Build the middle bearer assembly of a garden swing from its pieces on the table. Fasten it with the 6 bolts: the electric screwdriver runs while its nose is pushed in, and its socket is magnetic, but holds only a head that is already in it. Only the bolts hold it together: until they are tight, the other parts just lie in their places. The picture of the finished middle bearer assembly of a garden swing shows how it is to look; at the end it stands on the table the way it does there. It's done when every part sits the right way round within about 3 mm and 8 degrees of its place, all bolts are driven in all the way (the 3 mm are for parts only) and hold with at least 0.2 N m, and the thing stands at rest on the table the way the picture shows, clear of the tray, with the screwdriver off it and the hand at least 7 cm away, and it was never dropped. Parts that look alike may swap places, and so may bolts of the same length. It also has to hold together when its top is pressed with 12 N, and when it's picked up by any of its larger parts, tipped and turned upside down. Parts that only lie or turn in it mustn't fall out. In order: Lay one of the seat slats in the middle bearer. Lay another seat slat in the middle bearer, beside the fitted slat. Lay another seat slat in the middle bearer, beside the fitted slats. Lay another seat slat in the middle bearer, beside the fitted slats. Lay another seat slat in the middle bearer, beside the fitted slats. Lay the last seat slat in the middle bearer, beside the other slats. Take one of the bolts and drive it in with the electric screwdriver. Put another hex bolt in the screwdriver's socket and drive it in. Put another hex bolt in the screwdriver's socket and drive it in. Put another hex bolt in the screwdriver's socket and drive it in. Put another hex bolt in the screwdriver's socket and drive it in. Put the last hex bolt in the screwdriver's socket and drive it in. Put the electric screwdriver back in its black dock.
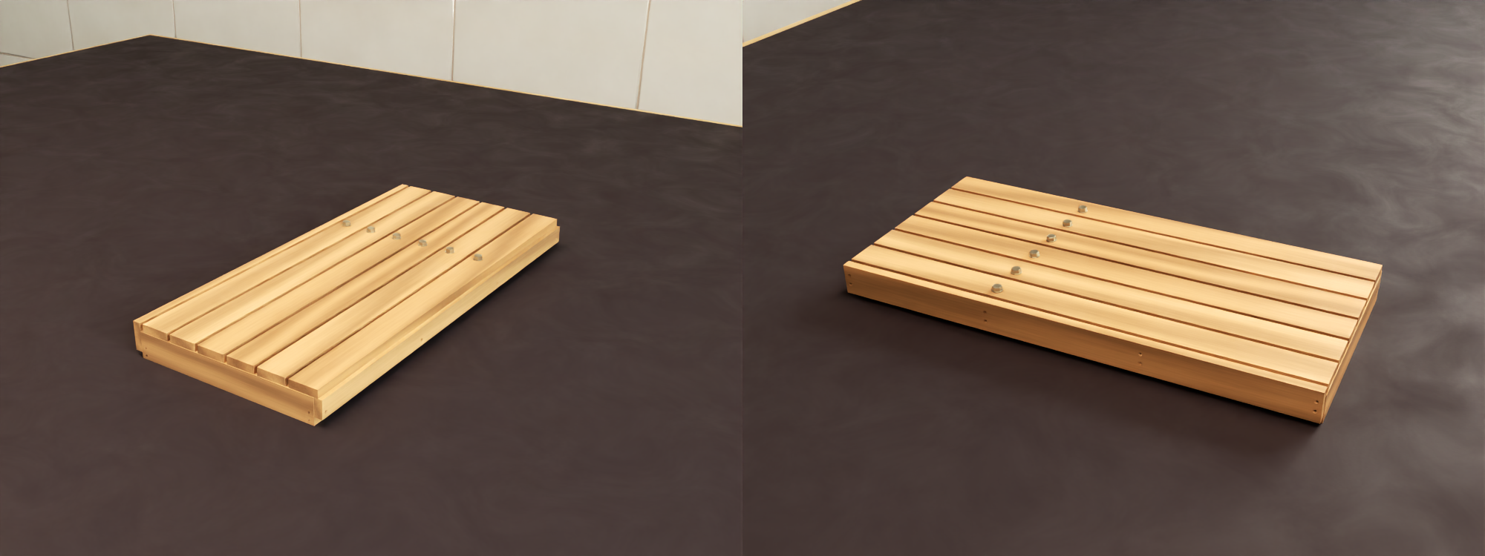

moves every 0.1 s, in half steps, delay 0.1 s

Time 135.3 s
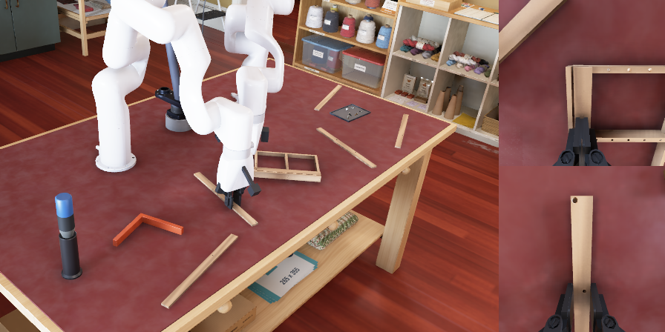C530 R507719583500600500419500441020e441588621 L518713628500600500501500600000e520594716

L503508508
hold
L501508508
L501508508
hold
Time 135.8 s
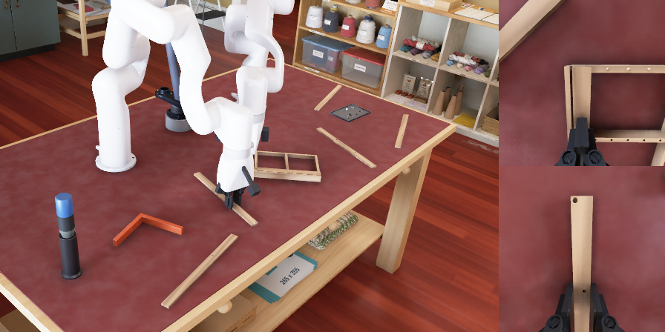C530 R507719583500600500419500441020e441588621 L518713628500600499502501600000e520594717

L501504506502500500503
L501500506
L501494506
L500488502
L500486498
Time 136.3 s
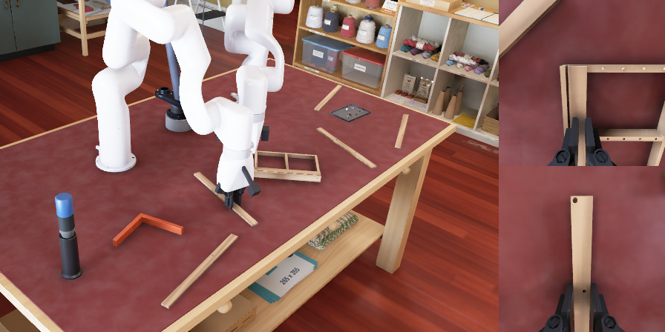C530 R507719583500600500419500441020e441588621 L518713630500600500502500600008e520594717

hold
hold
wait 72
L504498499500500500503
L516498499500500500503
L532498499500500500503
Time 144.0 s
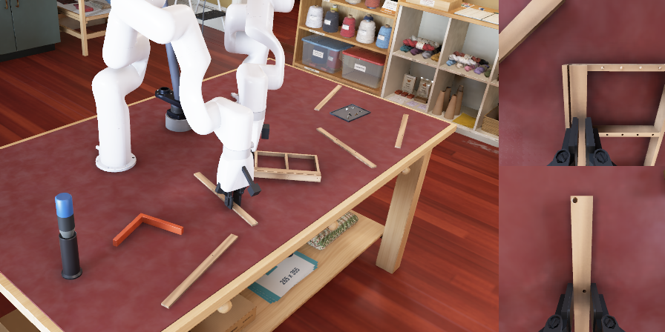C530 R507719583500600500419500441020e441588621 L518711629500600500502500600009e520593718

L546500496500500500495
L554500495
L554502497
L555502499
L554502497
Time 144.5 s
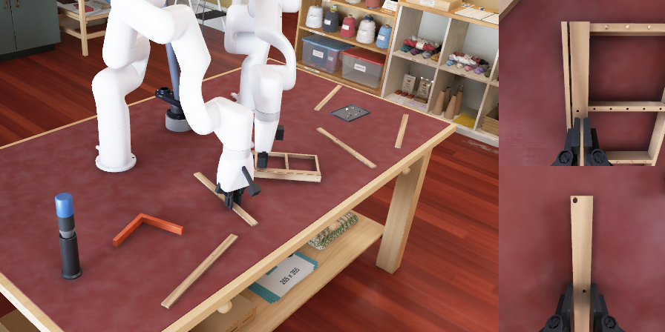C530 R507719583500600500419500441020e441588621 L530711629500600500502500600002e523593717

L554502497
L552502495
L548504498
L540502495
L528502497
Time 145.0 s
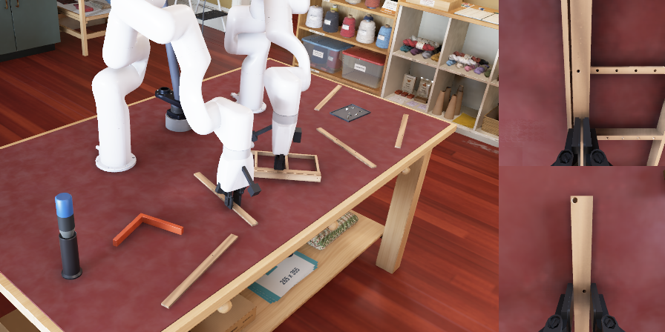C530 R507719583500600500419500441020e441588621 L544712628500600500502500600003e527595716

L512506500
L504510501
L498510500e493504493
L500508500
L500506502
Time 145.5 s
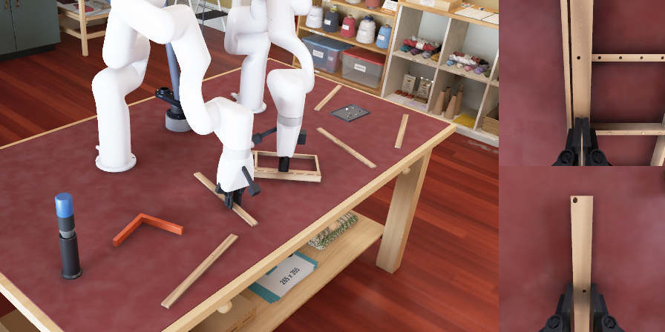C530 R507719583500600500419500441020e441588621 L546713628500600500502500600003e528596715

L501506504
L501506506
hold
L501506506
hold
L501506508
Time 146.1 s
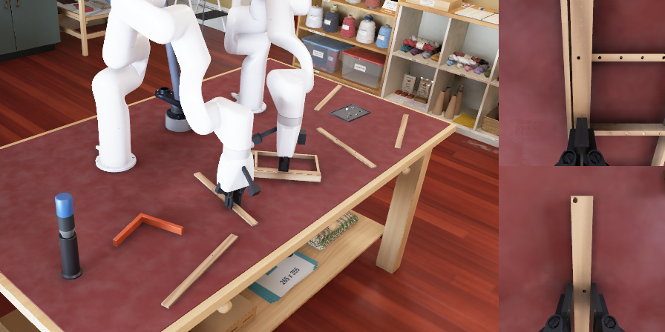C530 R507719583500600500419500441020e441588621 L546713628500600499502501600000e527595715

hold
hold
L501504506502500500507
L501498506
L499492504
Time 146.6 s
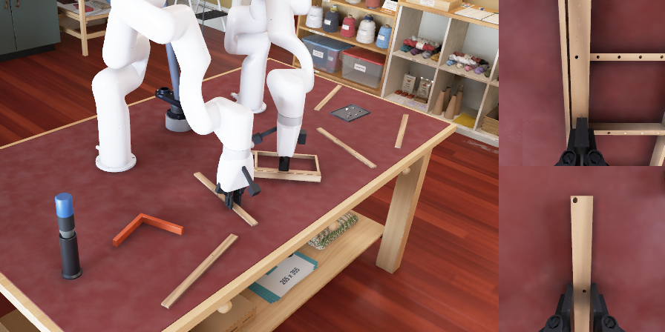C530 R507719583500600500419500441020e441588621 L546713628500600500502500600000e527595715

L498486500
L499486496
hold
hold
hold
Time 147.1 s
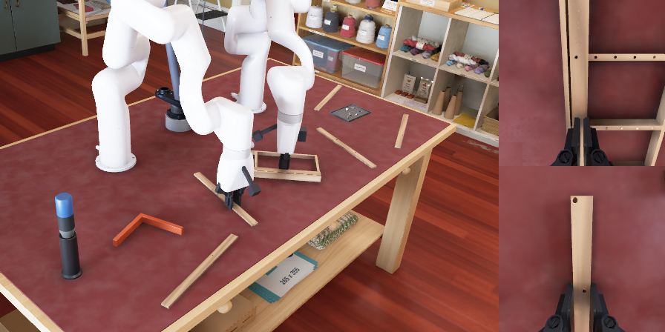C530 R507719583500600500419500441020e441588621 L546711629500600500502500600007e527594716

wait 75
L498498500500500500503
L488498500500500500503
L474496500500500500503
L455498499500500500496
L449498500
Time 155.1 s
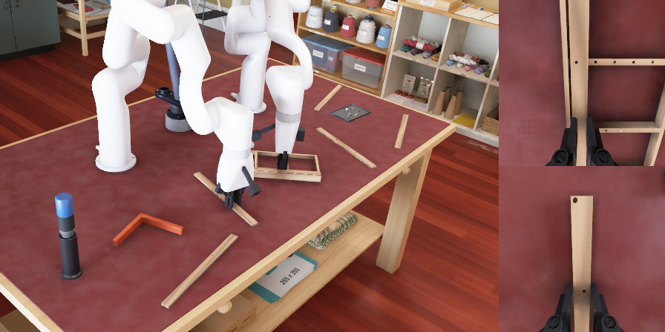C530 R507719583500600500419500441020e441588621 L544711629500600500502500600011e527594717

L445502501
L445504501
L443504501
L441502502
L441500502
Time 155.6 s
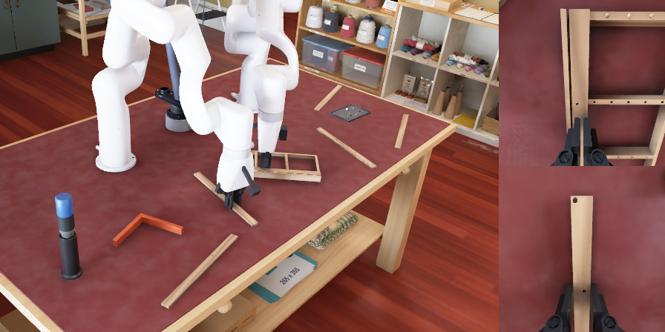C530 R507719583500600500419500441020e441588621 L530711629500600500502500600003e523594717

L439500500
L443500499
L441500498
L441500500
L441500500
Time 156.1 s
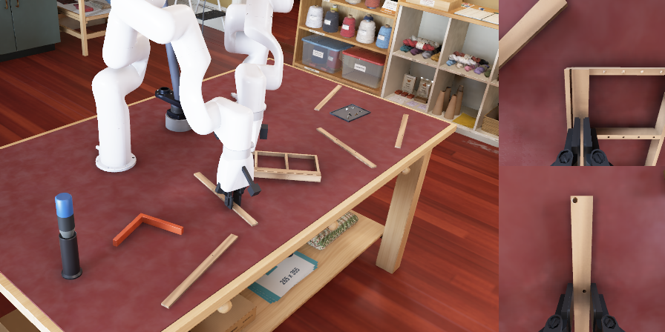C530 R507719583500600500419500441020e441588621 L515711629500600500502500600003e519593717

L451502500
L462504500
L478506502
L490508502
L500510502
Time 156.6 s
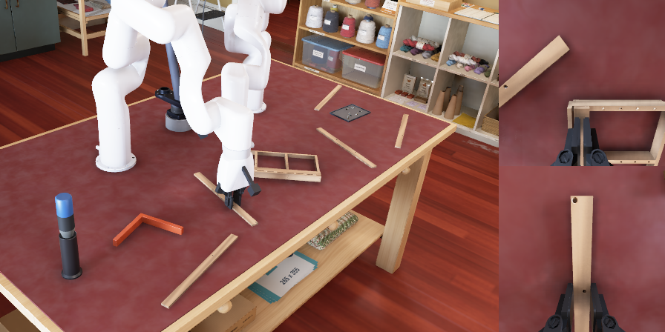C530 R507719583500600500419500441020e441588621 L504712629500600500502500600003e516594717

L500510502
L500506502
L500504502
L501504506
L501506506500500500497
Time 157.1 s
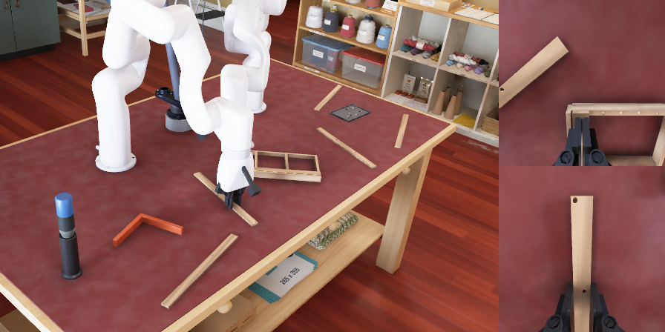C530 R507719583500600500419500441020e441588621 L504713629500600500502500600001e516594716

hold
L501504504500500500507
L501504504500500500497
L501504504502500500503
L500498502
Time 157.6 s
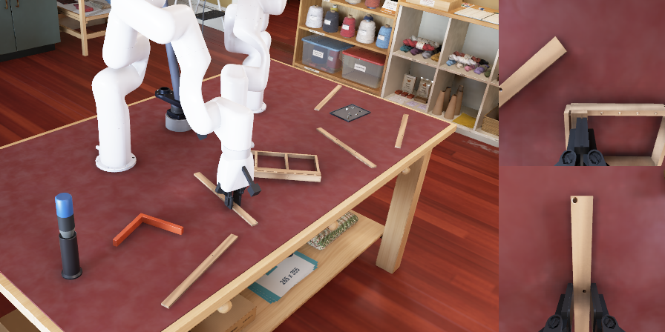C530 R507719583500600500419500441020e441588621 L504713629500600499502501600000e516594717

L498492502
L500488500
L500486498
hold
hold
